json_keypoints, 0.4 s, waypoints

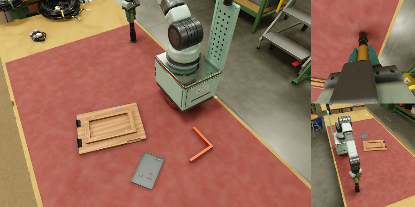R -20 -619 930, 0 0 -100, -95 -31 0, 32. Camera 552 655 1690, -33 -57 -76, -86 51 -1
{"arm": {"points": [-20.2, -618.9, 1050.3, 4.6, -611.3, 930.2, -44.9, -627.5, 930.3]}}

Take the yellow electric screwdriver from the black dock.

{"arm": {"points": [-20.5, -619.5, 1094.5, -11.0, -617.0, 974.5, -30.0, -623.2, 974.5]}}
